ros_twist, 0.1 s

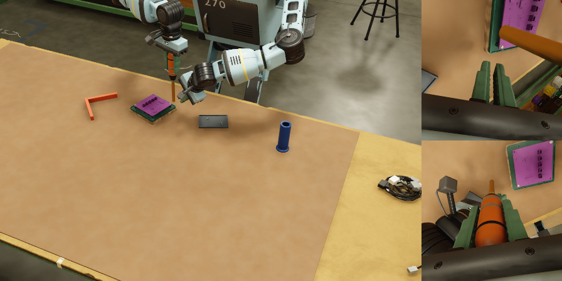R 526 -36 252, 0 0 -100, -31 -95 0, 31. L 467 -30 83, -24 -56 -79, -36 -71 61, 7. Base. Camera 1856 671 1161, -71 -30 -64, -40 92 2

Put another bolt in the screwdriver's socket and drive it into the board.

right_twist: {linear: {x: 0.002, y: 0.033, z: -0.012}, angular: {x: 0.00, y: 0.00, z: 0.00}}
right_gripper: {position: 0.000}
left_twist: {linear: {x: -0.020, y: 0.091, z: -0.012}, angular: {x: 0.61, y: 0.62, z: 0.93}}
left_gripper: {position: 0.008}
cmd_vel: {linear: {x: 0.000, y: 0.000}, angular: {z: 0.00}}
